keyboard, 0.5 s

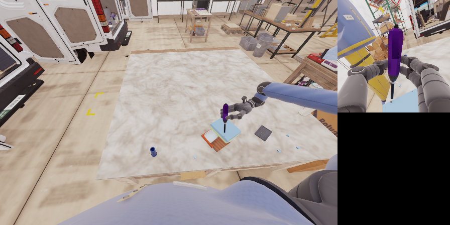R 373 596 444, -91 12 -39, -30 46 84, 23, tips 0 -23 176, 15 23 177, -15 23 177. Base. Head -4 51. Camera 941, 0 78 62, 100 1 0

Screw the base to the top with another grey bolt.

> d35 r22 w2 i23 q2 x15
